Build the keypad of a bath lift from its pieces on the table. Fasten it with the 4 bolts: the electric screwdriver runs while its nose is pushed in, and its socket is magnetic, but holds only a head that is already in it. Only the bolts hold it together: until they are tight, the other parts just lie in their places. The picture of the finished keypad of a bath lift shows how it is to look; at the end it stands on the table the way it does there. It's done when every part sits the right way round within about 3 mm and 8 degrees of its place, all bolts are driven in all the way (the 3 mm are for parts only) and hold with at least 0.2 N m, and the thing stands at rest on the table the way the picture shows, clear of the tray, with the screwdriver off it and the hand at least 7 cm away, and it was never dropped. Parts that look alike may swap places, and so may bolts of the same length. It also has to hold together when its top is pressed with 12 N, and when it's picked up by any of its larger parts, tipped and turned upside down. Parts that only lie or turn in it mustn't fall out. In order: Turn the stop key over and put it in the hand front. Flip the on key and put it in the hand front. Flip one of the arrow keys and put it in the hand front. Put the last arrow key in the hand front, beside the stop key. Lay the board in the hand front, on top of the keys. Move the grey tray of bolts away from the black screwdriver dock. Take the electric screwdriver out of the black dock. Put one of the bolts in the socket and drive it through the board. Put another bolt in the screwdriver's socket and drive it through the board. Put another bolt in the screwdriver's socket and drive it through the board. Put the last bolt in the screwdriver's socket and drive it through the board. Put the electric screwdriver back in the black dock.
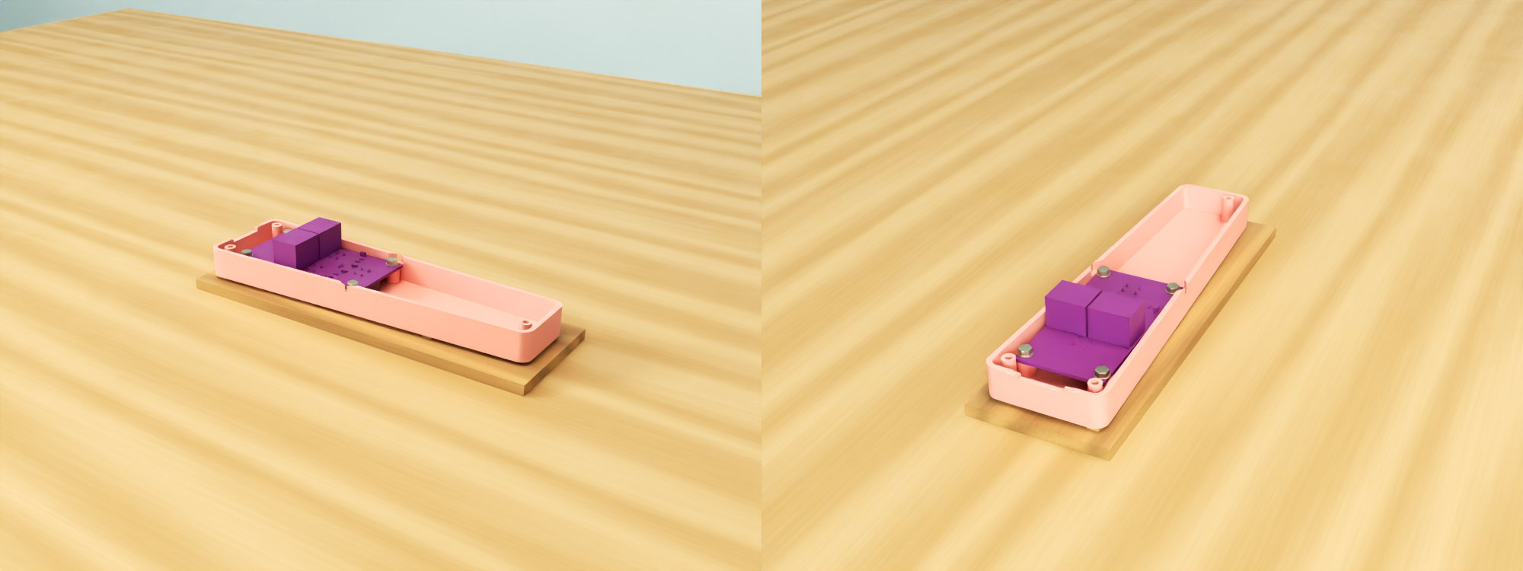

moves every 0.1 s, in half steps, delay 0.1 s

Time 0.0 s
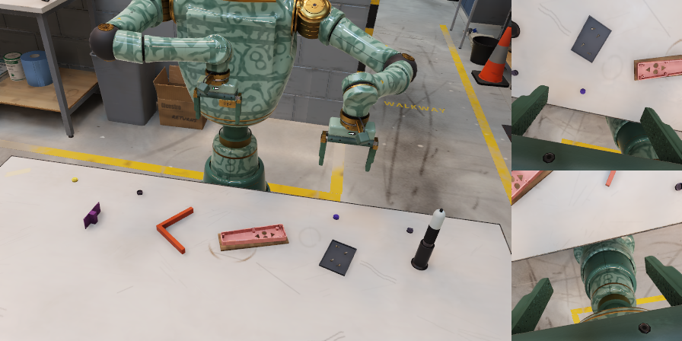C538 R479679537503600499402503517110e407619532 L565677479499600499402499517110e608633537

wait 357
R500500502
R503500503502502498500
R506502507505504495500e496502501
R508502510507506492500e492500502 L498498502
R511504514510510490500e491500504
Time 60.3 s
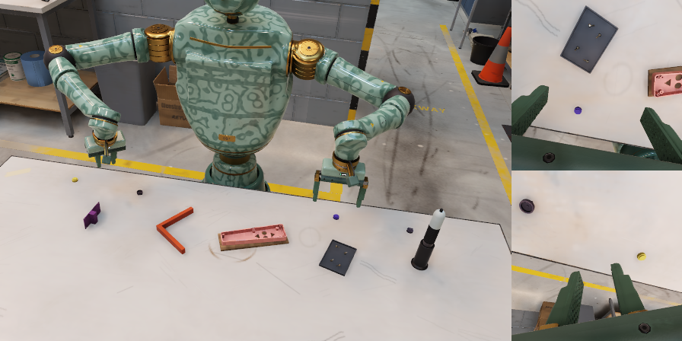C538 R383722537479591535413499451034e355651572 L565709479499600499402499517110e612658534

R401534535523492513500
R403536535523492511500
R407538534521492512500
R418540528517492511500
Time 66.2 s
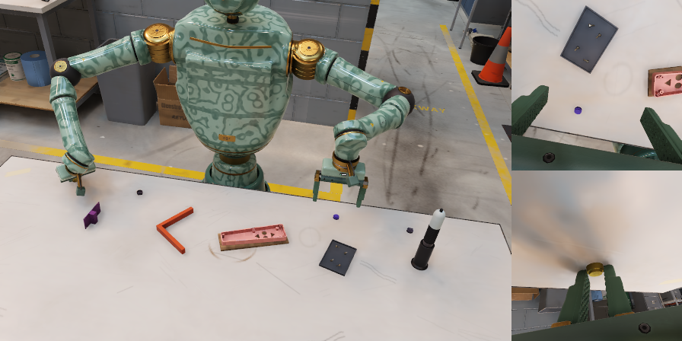C538 R354746547465577554418502443019e357663573 L565709479499600499402499517110e612658534

R500494502 L496500501500500502500
R500488502 L491500504501498504490
R500468502 L481500506502496510500
R502448502 L471498510501496516491
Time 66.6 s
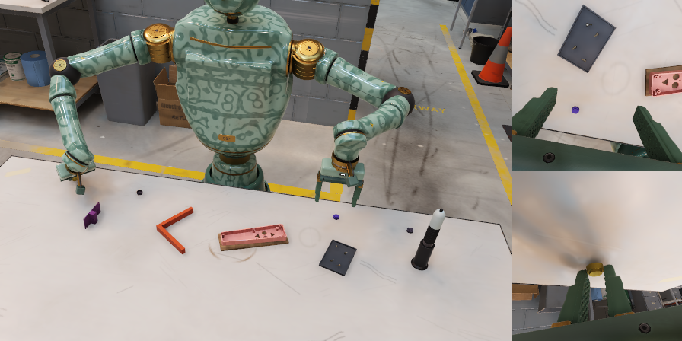C538 R355743547465577554418502443019e356661574 L562709480495600500401495516091e612658534

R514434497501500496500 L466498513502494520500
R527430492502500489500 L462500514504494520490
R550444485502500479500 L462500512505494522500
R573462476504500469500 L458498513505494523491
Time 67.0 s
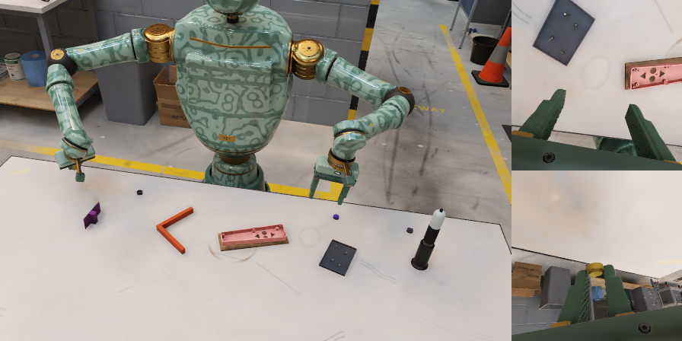C538 R360730546471579553418508443019e354655577 L554709482481598502403481512072e613658535

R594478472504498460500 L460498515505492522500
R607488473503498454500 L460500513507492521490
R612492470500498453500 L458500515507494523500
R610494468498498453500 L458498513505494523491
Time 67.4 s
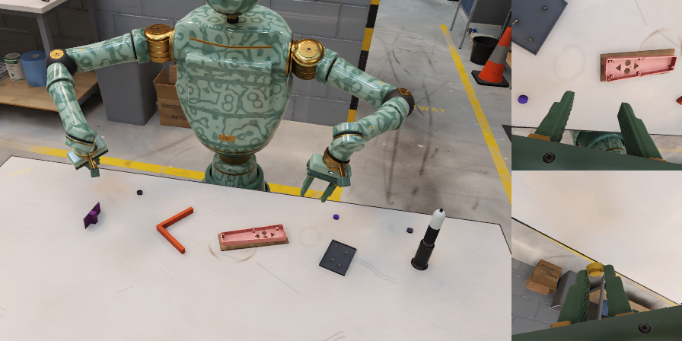C538 R381727539495584554426533442019e356655570 L545709485465594505407465505053e613660536

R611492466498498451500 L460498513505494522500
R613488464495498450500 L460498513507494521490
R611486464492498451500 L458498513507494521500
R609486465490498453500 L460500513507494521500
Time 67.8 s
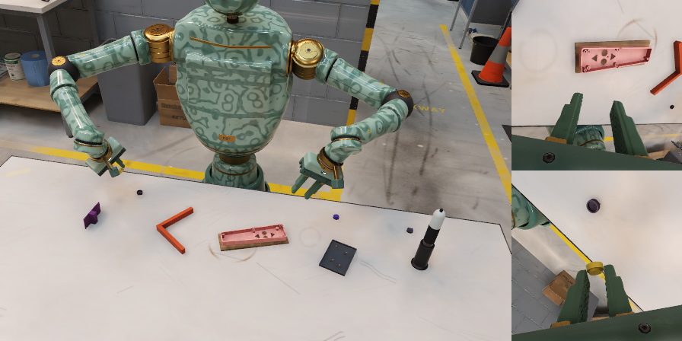C538 R404725532522582552443554439019e360659564 L537708487451587507413451499034e613662537

R609486465488500453500 L460498513507494523500
R611486464486500452500 L460498513509494523500
R611488464484500452500 L460496513508494521500
R613486464484500454500 L458496513507494521503
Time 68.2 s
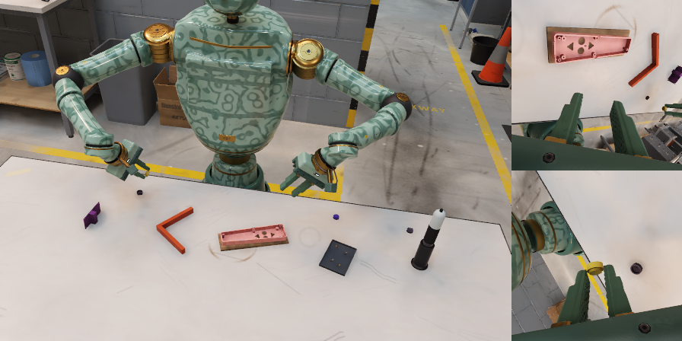C538 R427723524548575545463564432019e364665560 L528708490438578509422438492034e612664537

R612484462482502455500 L458496515507496523500
R613484462480504455500 L460496515509496523495
R611484462478504456500 L462496514508494521500
R609484463477504458500 L462496514508494521500
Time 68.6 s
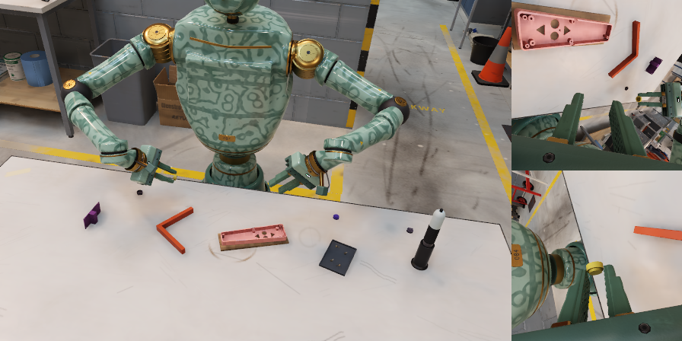C538 R450720516570562535483563424019e371674555 L519707493426566511433427486032e612668538

R609482465475506458500e538550488 L462494512509496523500
R607482465473508459500 L462494512509496523500
R607482463473510459500 L460496513508496521500
R607482463471512461500 L460496515508496521500
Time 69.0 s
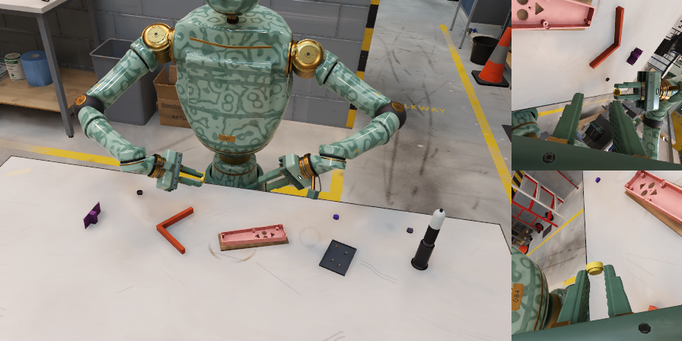C538 R473717508587544523497550414019e380686553 L511706495416553512446419479032e610673538

R601484464472512465500 L460500513508498519500
R594484470474512467500 L462504512507498515500
R573488476480510474500 L461510510504498509500
R550492483486506481500 L462512512501498506500
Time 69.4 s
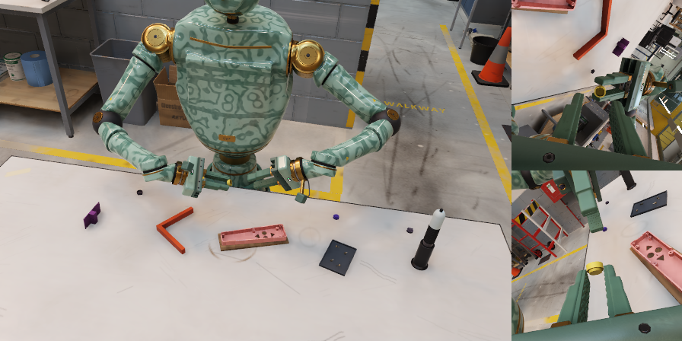C538 R492714502596526510501535406019e393697552 L502707498411543513455415474032e607678538

R526496488492504490500 L469512509
R511498496 L479510507
R504498499 L489506504
hold
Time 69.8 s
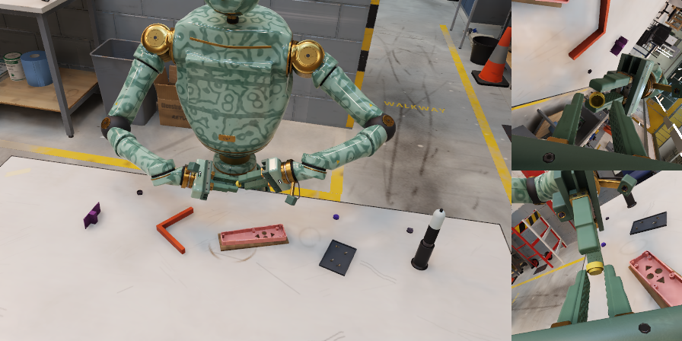C538 R496713500597522508500531405019e396699553 L497709499410542513456414473032e604681537

hold
L500498500
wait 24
L498500502499502496500
L499498504500504492500
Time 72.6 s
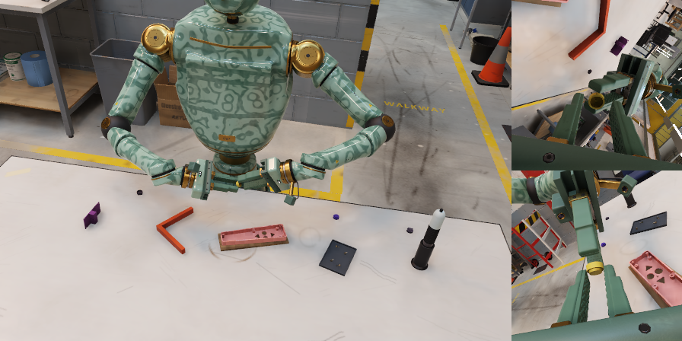C538 R496713500597522508500531405019e396699553 L497709499410543513455414474032e604681536

L497500505500502492500
L495504505
L493502504
L494502501
